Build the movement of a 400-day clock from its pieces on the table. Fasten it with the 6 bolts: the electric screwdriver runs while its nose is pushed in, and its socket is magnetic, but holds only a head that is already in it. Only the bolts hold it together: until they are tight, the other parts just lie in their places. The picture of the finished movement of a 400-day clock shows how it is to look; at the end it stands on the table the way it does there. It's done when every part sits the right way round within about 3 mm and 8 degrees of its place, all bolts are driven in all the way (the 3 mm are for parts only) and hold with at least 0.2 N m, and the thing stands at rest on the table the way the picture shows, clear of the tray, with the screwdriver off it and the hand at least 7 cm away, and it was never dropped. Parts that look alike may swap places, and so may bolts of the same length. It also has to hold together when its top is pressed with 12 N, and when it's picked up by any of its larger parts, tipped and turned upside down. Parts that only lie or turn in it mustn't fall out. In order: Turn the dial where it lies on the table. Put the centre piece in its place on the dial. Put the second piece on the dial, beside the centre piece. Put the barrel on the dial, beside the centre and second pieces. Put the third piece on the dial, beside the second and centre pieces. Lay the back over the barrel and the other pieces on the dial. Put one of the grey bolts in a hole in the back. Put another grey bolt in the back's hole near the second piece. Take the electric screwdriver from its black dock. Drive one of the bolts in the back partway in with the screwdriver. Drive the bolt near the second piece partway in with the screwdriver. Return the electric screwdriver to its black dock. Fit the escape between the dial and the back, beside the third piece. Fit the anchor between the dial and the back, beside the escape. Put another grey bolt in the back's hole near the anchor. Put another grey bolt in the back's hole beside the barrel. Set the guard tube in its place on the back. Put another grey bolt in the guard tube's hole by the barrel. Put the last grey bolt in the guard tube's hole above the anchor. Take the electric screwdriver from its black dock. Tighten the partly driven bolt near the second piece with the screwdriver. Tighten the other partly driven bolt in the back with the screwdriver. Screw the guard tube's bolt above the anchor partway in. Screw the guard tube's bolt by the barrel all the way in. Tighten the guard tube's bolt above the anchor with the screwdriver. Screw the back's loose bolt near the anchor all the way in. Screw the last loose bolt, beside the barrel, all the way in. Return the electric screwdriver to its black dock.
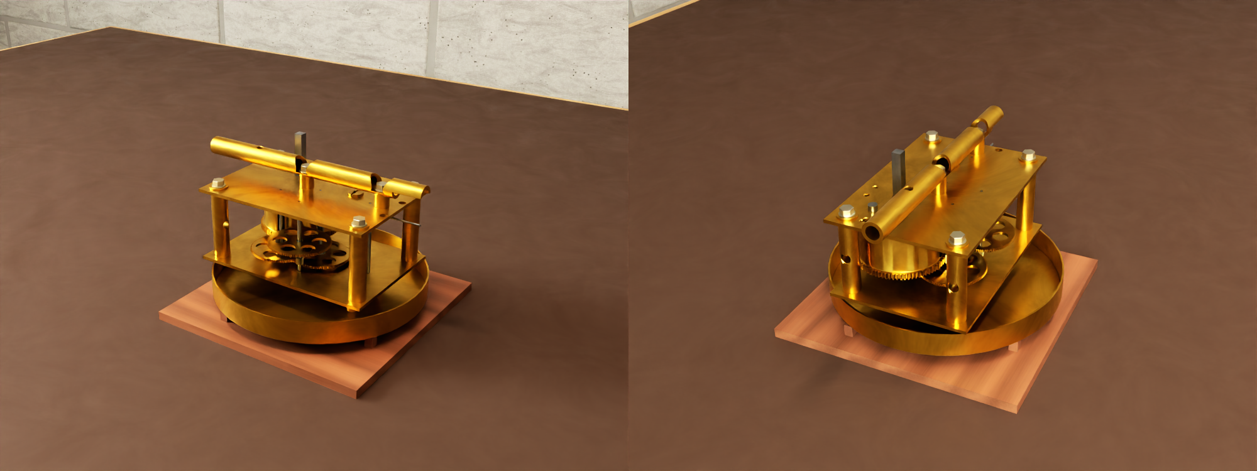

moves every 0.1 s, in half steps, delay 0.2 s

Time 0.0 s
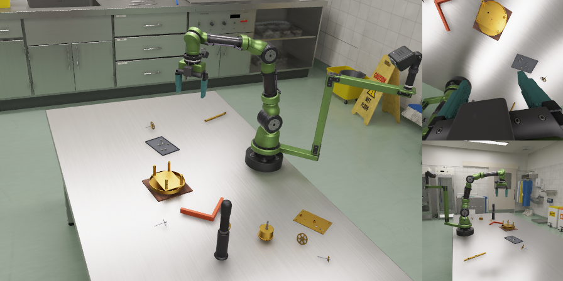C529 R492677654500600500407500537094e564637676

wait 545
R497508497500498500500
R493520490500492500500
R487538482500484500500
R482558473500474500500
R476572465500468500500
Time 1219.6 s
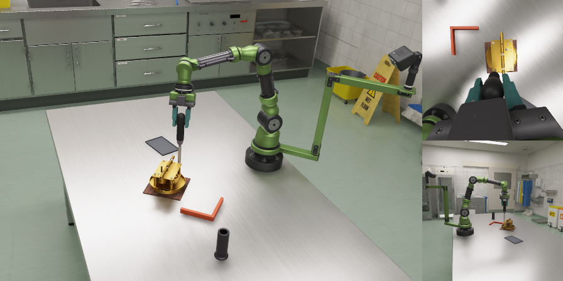C529 R483702633496596472401500514038e558639674

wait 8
R500498500
R501496499
hold
R501500499
hold
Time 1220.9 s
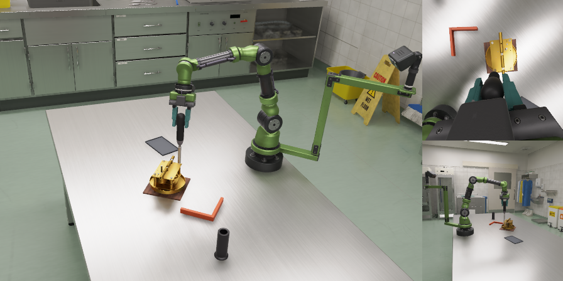C529 R483702633496596472401500515038e558638674

hold
hold
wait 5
R500498500497500500500
R500500500
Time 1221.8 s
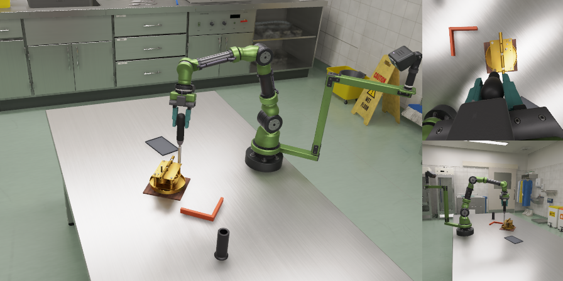C529 R483703633496596473401500515038e559638674

hold
R501502499
R500504497
R500506497
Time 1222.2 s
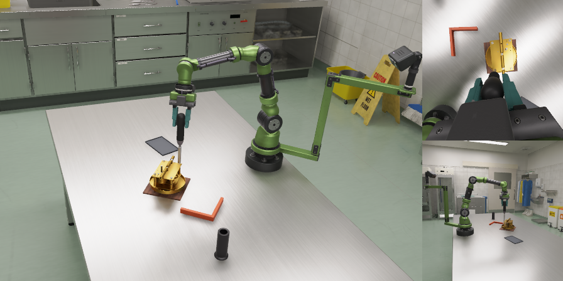C529 R483703633496596472401500515038e559638674

hold
R500508500
hold
R499508499
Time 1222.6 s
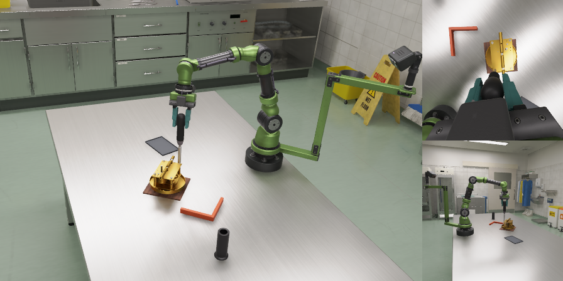C529 R483703633496596473401500515038e559638674

R500508497
R501508499
R501510499
R500512497
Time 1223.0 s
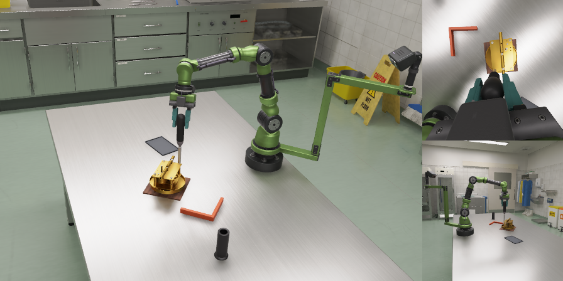C529 R483703633496596472401500515038e558638674

hold
R500510497
R501512499
hold
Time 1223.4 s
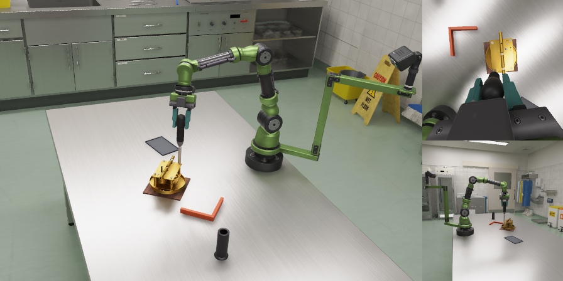C529 R483704633496596472401500515038e559638674

hold
hold
hold
hold
